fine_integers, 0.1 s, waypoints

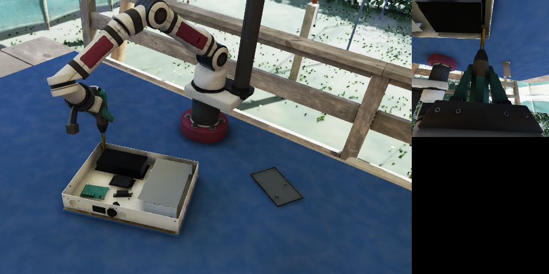R 335 -147 158, -63 -19 -75, 29 -96 0, 34. Camera 969 546 768, -71 -39 -58, -54 84 9
33503,-14694,15804,28171,4084,-10574,3381

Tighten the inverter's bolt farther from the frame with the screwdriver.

33556,-14640,15259,28097,4308,-10526,0
